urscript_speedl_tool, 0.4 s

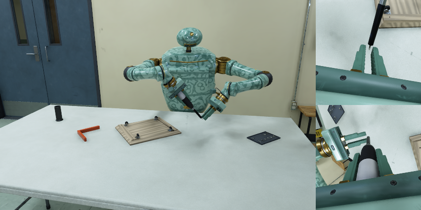R 144 377 1237, 63 76 11, -75 64 -13, 31. L 249 476 1254, -68 72 -13, -18 0 98, 13. Base. Camera 578, -1 30 95, 100 2 0

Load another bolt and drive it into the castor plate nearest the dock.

speedl(in_tool([-0.059, 0.039, -0.076, -0.64, 0.00, 0.00]), a=5) # right
rq_move(255) # right
speedl(in_tool([-0.069, -0.044, -0.095, 0.05, -0.23, -0.53]), a=5) # left
rq_move(225) # left
set_base([0.000, 0.000, 0.000])
